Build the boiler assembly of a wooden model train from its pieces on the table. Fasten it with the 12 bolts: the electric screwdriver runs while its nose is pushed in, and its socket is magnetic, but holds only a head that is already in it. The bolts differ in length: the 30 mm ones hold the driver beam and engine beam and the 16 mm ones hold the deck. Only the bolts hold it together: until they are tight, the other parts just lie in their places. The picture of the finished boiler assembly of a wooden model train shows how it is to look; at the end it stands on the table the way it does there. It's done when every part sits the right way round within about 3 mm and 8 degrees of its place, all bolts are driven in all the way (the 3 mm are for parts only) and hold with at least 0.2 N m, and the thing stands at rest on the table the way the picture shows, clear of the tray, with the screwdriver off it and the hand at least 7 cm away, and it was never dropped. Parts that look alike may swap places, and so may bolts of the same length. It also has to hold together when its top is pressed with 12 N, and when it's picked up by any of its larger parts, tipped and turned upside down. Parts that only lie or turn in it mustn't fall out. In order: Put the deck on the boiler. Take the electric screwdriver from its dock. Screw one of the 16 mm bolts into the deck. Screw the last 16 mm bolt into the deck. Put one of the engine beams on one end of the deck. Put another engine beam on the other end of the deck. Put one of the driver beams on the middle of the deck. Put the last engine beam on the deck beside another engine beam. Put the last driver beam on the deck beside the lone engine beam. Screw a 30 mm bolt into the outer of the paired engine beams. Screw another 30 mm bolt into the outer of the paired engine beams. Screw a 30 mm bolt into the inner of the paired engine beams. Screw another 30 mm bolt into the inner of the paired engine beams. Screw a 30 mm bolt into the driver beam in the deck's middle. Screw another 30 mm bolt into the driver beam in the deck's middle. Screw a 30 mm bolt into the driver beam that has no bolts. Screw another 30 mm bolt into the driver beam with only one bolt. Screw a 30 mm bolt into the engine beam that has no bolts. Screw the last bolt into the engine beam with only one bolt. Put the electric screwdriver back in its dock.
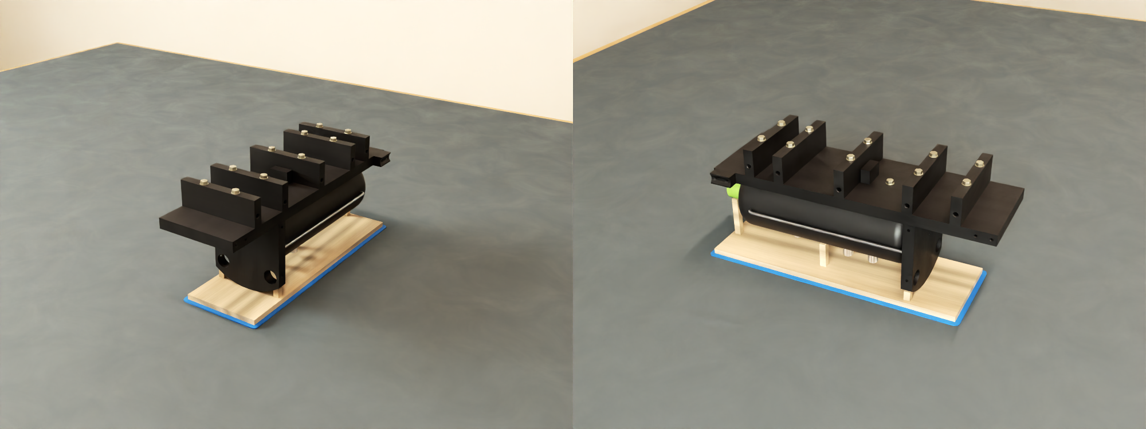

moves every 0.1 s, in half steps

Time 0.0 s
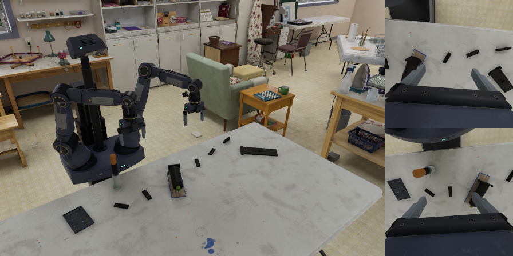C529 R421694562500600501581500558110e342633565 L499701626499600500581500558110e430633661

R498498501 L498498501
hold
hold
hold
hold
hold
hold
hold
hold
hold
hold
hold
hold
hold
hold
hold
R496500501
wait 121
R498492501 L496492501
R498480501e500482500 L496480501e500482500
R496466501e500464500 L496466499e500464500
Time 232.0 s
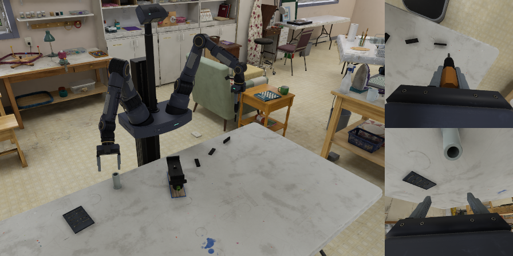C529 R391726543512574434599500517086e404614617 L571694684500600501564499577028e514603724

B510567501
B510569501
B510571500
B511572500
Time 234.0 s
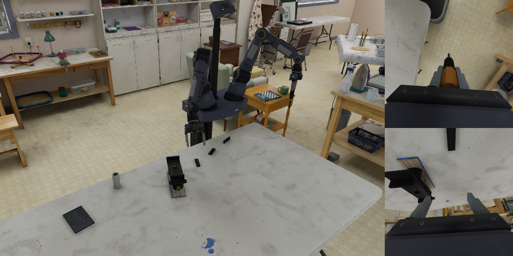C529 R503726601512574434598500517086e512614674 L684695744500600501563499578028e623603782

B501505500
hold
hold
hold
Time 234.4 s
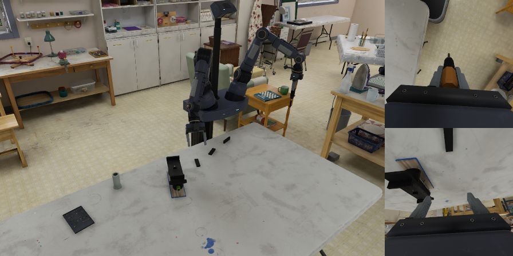C529 R504726601512574434598500517086e514614674 L684695744500600501563499578028e624603782

hold
hold
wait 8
R499508502
R499520502
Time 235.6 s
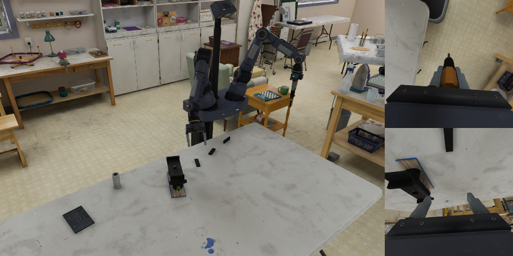C529 R504727602512574434598500517086e514615674 L684695744500600501563499578028e624603782

R501542502
R501562504
R500580506
R498588507e542582430
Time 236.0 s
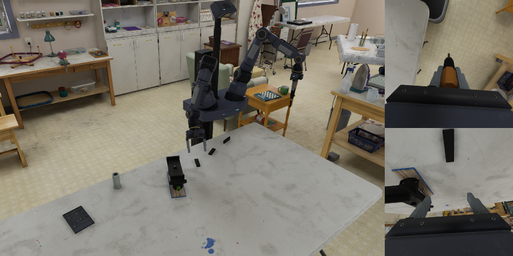C529 R505740602512574434598500517086e521625662 L684695744500600501563499578028e624603782

R500586506
R502574506
R502554506
R499536504
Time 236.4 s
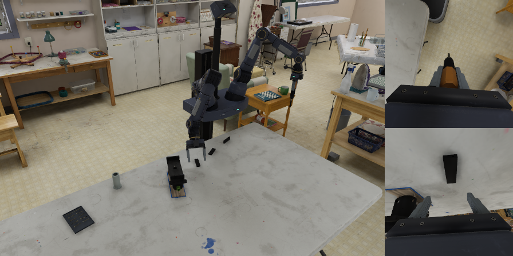C529 R505757603512574434598500518086e526641651 L684695744500600501563499578028e624603782

R499516504
hold
R501498502
hold
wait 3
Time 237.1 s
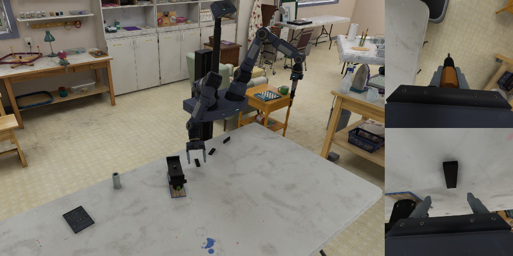C529 R505759603512574434598500517086e527643650 L684695744500600501563499578028e624603782

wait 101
R499498502500500500495
R499492502
R499486502500500500483
R500478506502500501500
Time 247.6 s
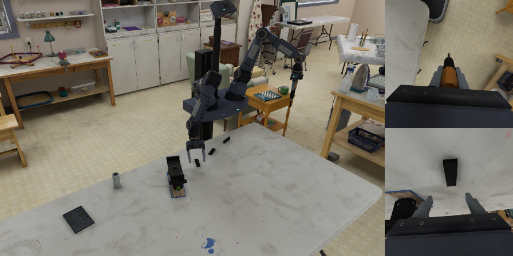C529 R505757604512575434598500517071e526642651 L684695744500600501563499578028e624603782

R501472510507500502478
R502474514517500501500
R503482518526500503500
R499488513518500503500e463464523
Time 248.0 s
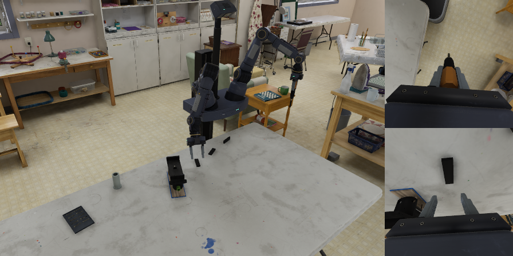C529 R506752606510583445598500517056e522632657 L684695744500600501563499578028e624603782

R497494505507500502500e450478514
Re444488508
Re446492507
Re452494505
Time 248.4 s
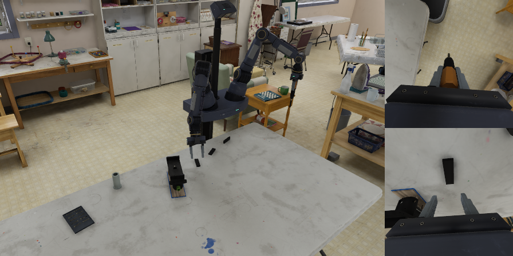C529 R505752607509584446598500517056e511629659 L684695744500600501563499578028e624603782

Re454496505
R502502506511500501492e453494509
R502506516533500505500
R500510523548500507488
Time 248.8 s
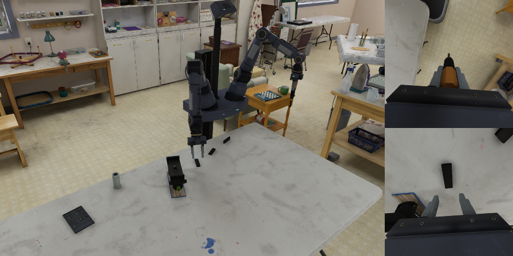C529 R506754609507592461598500517044e500627661 L684695744500600501563499578028e624603782

R494516524553502510500e423526501
R494524523550500509500
R504532520543498506500
R501534516533500505500
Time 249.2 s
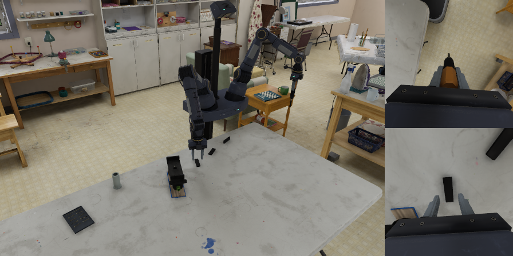C529 R506760613501600494598500517044e489635658 L684694744500600501563499578028e624603782

R501532510518500503500
R498526507509500502500
R499518504
R499512502
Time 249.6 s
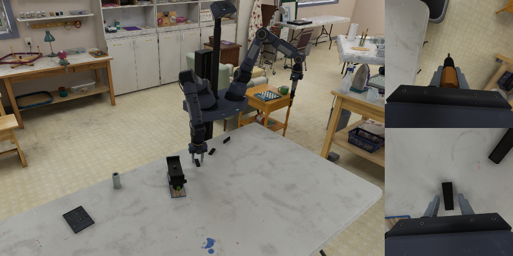C529 R506765614500600501598500517044e489641654 L684694744500600501563499577028e624603782

R501508502
R501506502
R498504501
hold
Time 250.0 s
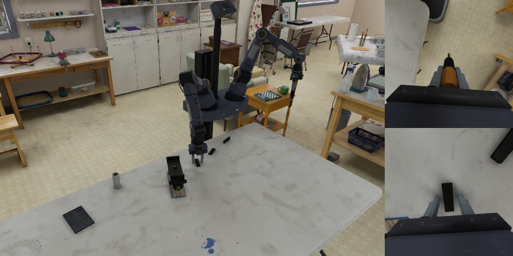C529 R506766614500600501598500517044e490642654 L684695744500600501563499578028e624603782

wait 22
R501498502500500500466
hold
hold
hold
hold
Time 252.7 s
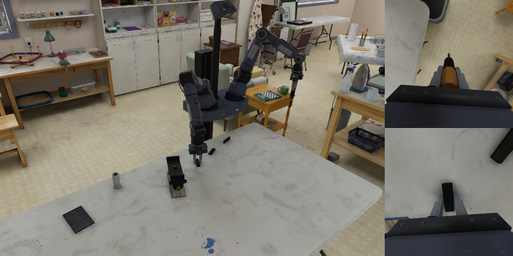C529 R506766614500600501598500517023e490642654 L684694744500600501563499578028e624603782

hold
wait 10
R499496502
R499492502
R501482502500504500500
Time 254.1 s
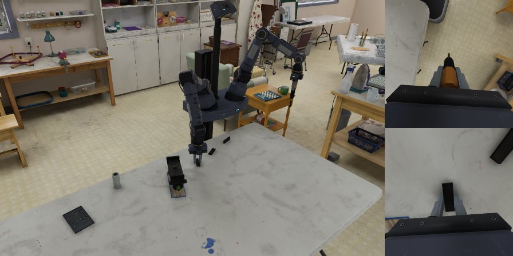C529 R506766614500600501598500517023e489642654 L684695744500600501563499578028e624603782

R502470499500508500500
R505464495500516500500
R509464489499526498500
R513472482500536500500
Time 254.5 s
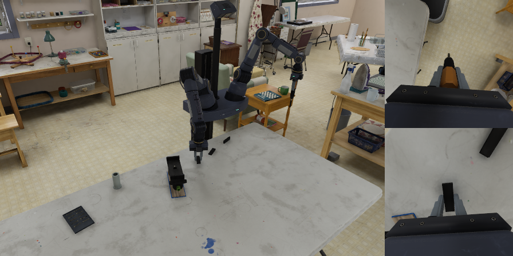C529 R507760613500600500600500508023e491637656 L684694744500600501563499578028e624603782

R516484477500540500500
R516500477500540500500
R513516482500538500500
R511526487498530501500
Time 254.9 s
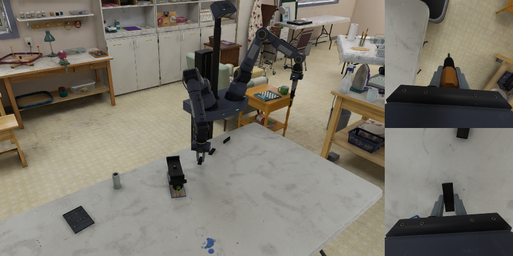C529 R510758608500600501598500478023e496639654 L684695744500600501563499578028e624603782

R508532491498518501500
R503528497500510500500
R500520500
R499514502
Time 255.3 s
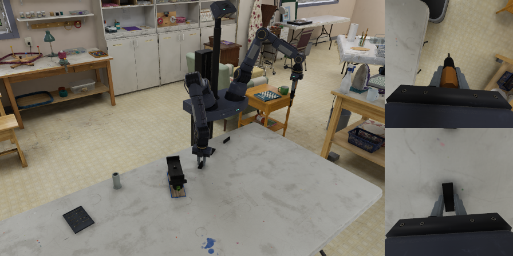C529 R512765606500600501594500466023e498643651 L684695744500600501563499578028e624603782

R498508501
R498504501
hold
R501502502
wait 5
R501502502500500500521
hold
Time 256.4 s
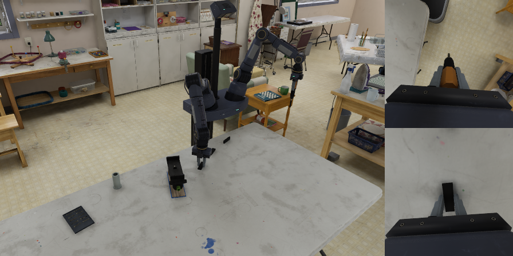C529 R511766606500600500594500466023e498644650 L684695744500600501563499578028e624603782

hold
hold
hold
hold
hold
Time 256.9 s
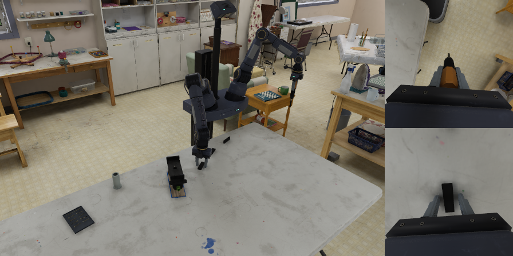C529 R512767606500600501594500466044e498645650 L684694744500600501563499578028e624603782

hold
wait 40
R498494501
R498486501499500498505
R499472502497494497500
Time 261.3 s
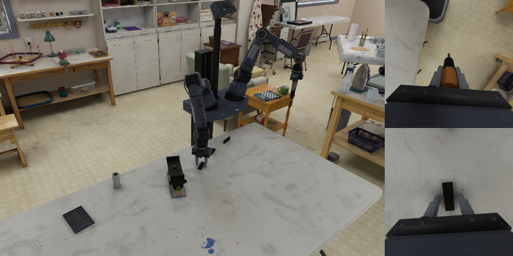C529 R511765606501600500594499466044e498644650 L684695744500600501563499578028e624603782

R499460502496484493513
R500450500492472488500
R500446500489460482522e437474535
R501452502486450479500
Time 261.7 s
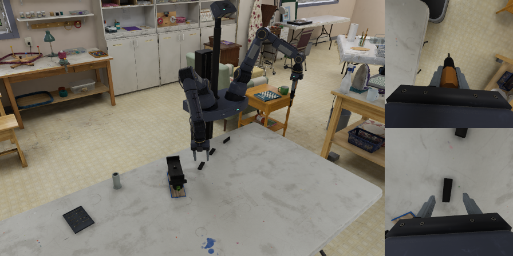C529 R512754606512599495599488491066e489638656 L684694744500600501563499578028e624603782

R501462502483444478507
R502472499479444477500
R501482502475444478508
R501490502471444479500
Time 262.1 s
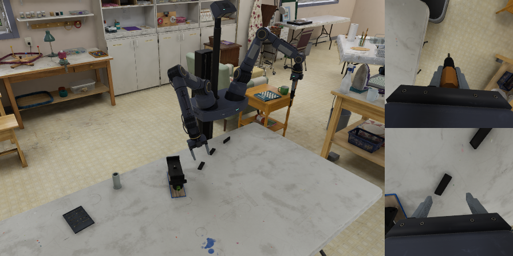C529 R512749606532594488590474536081e473638664 L684695744500600501563499578028e624603782

R499496502467444480504
R498500501465446481500
R498506501463448481500
R500516500462452484500
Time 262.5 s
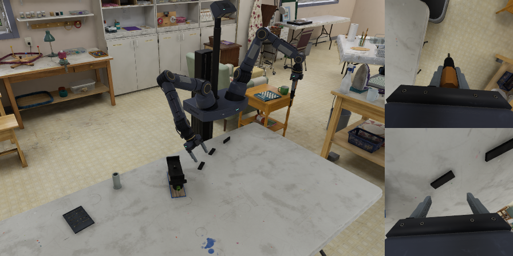C529 R512750606551584481564478574085e456650671 L684694744500600501563499578028e624603782

R501524502460454484500
R501534502461458486500
R501540502466468489504
R501542502475478493500
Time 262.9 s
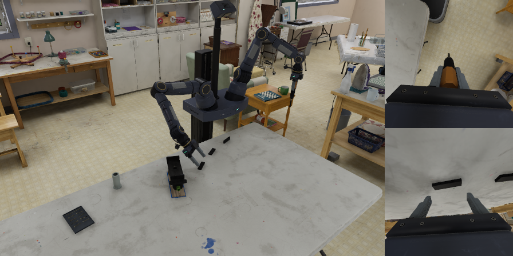C529 R512758606565572476539496592085e444670677 L684694744500600501563499578028e624603782

R501536502486486496500
R501528502493494498500
R501518502498498501504
R501512504500500500497
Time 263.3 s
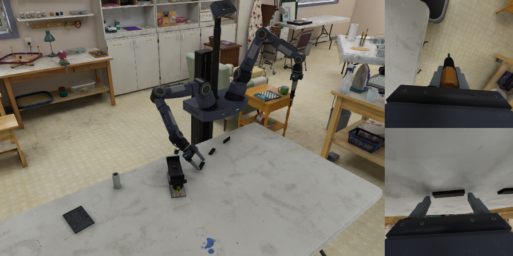C529 R512764606567570476534499594089e442680678 L684694744500600501563499578028e624603782

R502506501
R501504502
R501502502500500500507
R499502502
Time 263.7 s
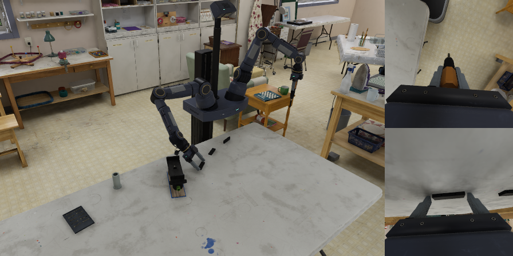C529 R512765606567570476534499594086e442681678 L684694744500600501563499578028e624603782

hold
hold
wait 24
R499498502501500502474
hold
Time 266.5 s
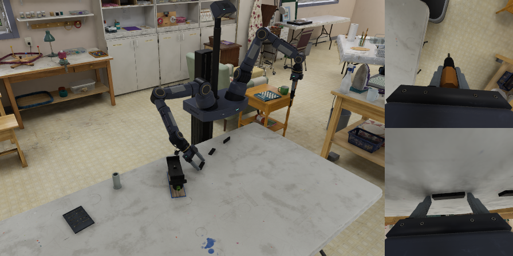C529 R512765606567570476534500594086e442681678 L684694744500600501563499578028e624603782

hold
hold
hold
hold
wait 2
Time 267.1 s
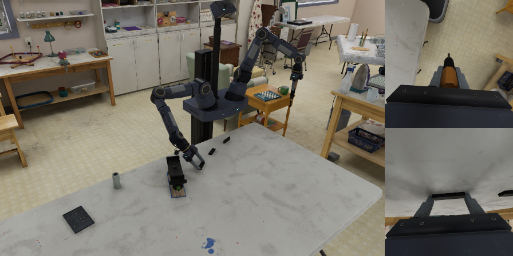C529 R512765606567571476534500594073e442680678 L684694744500600501563499578028e624603782

hold
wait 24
R501494502
R500486500
R498470501502504499500e498484507
